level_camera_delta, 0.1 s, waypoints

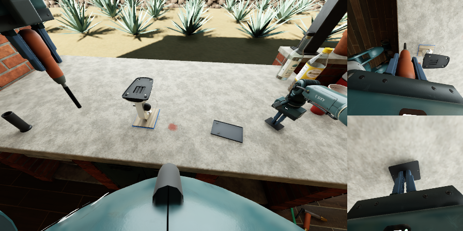R 522 511 435, 0 100 0, -47 0 88, 7. L -301 139 307, 0 100 0, 32 0 95, 34. Base. Camera 535, 0 73 68, 100 0 0

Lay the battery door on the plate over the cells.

R501452500499499500493 L500499499499500500466 B500500500
